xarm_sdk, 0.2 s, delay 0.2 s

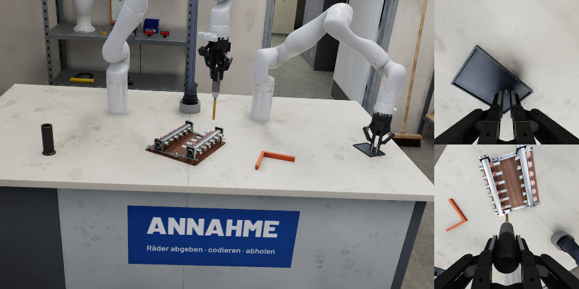R 335 94 1048, 1 1 -100, -71 -70 -1, 31. L 383 762 790, 12 -6 -99, 47 88 0, 11. Camera 2093 -18 1566, -90 7 -42, 4 100 7
right.set_servo_cartesian([334.7, 93.6, 1047.6, -179.3, 0.1, -45.6])
right.set_gripper_position(313)
left.set_servo_cartesian([383.5, 762.1, 789.5, 180.0, 7.9, 151.9])
left.set_gripper_position(110)

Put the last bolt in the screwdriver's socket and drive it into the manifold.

right.set_servo_cartesian([334.8, 93.5, 1048.5, -179.3, 0.1, -45.6])
right.set_gripper_position(6)
left.set_servo_cartesian([384.5, 761.4, 788.5, 179.9, 8.0, 151.9])
left.set_gripper_position(50)
